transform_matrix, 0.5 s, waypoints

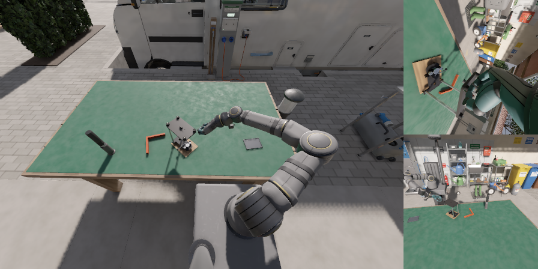R 468 178 212, 55 61 -56, -79 61 -11, 0, tips 15 34 90, 16 45 92, 5 37 59. Base. Head 1 55. Camera 12 160 799, 58 1 -82, 2 -100 0
matrix: -0.272 -0.787 0.554 0.468 -0.506 0.607 0.613 0.178 -0.819 -0.114 -0.563 0.212; gripper: 0.000; thumb: 0.015 0.034 0.090; index: 0.016 0.045 0.092; middle: 0.005 0.037 0.059
base: 0.000 0.000 0.000
head: 0.019 0.958

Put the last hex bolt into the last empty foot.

matrix: -0.125 -0.858 0.497 0.464 -0.457 0.495 0.739 0.217 -0.880 -0.135 -0.454 0.225; thumb: 0.015 0.035 0.090; index: 0.016 0.044 0.092
base: 0.000 -0.001 0.000
head: 0.009 0.963
